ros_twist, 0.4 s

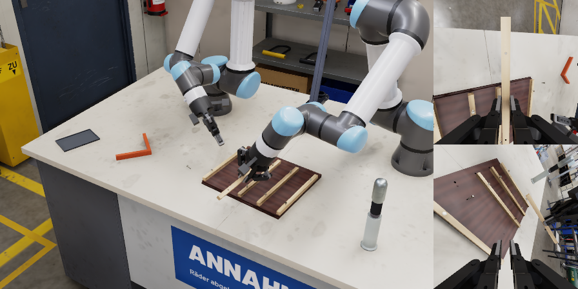R 438 -159 129, 24 71 -66, 64 39 66, 13. L 573 24 128, -5 -50 -87, -8 -86 50, 12. Camera 1658 631 1026, -71 -46 -54, -54 84 -2

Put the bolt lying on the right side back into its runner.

right_twist: {linear: {x: -0.048, y: 0.041, z: -0.017}, angular: {x: -0.43, y: 0.29, z: -0.47}}
right_gripper: {position: 0.013}
left_twist: {linear: {x: 0.000, y: 0.000, z: 0.000}, angular: {x: 0.00, y: 0.00, z: 0.00}}
left_gripper: {position: 0.000}
